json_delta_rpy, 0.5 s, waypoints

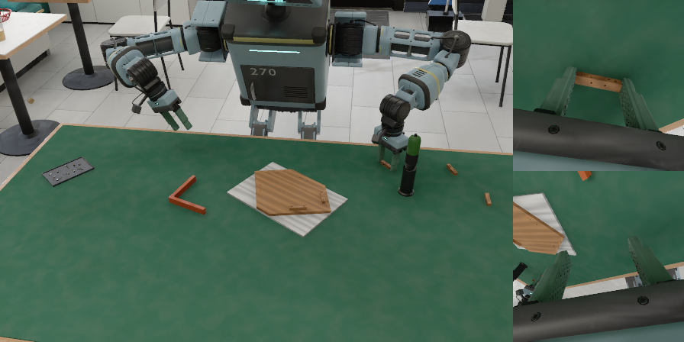R 437 -264 925, 0 48 -88, -51 -75 -42, 68. L 343 401 774, 0 0 -100, -75 -66 0, 51. Base. Camera 1770 258 1752, -79 -17 -59, -18 98 -4

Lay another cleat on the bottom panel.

{"right": {"position": {"x": 0.3, "y": 3.6, "z": 0.5}, "rotation": {"roll": -0.1, "pitch": -0.3, "yaw": 0.0}, "grip": 0.63}, "left": {"position": {"x": -0.4, "y": -0.1, "z": 3.5}, "rotation": {"roll": 0.0, "pitch": -0.1, "yaw": 0.0}, "grip": 0.36}, "base": {"forward": 0.1, "left": 0.2, "turn_left": 0.0}}
